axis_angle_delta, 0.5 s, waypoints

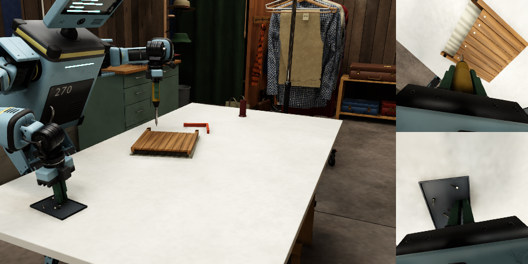R 497 -467 777, 0 14 -99, -4 99 14, 6. L 408 221 977, 0 0 -100, 64 -77 0, 34. Base. Camera 1361 -1259 1328, -43 86 -29, 89 45 2

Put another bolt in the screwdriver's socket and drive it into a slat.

right position: -1.1 -0.6 -0.1; rotation: 0.45 0.89 0.00 0.5; gripper: 0.3
left position: 0.0 0.0 0.1; rotation: -0.71 0.69 -0.14 0.1; gripper: 2.5
base: 0.0 0.0 0.0
